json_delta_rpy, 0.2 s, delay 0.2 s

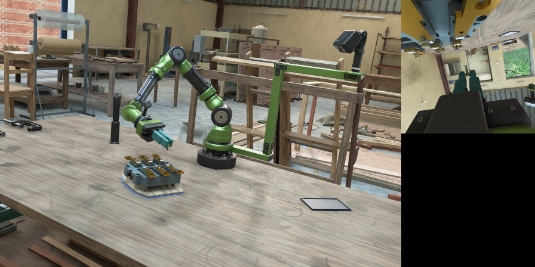R 360 -7 153, 13 95 -30, -99 15 2, 11. Camera 1481 820 532, -83 -51 -23, -54 83 10

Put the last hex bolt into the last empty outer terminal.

{"arm": {"position": {"x": -3.4, "y": -10.4, "z": -15.7}, "rotation": {"roll": 1.3, "pitch": 0.1, "yaw": -0.5}, "grip": 0.00}}
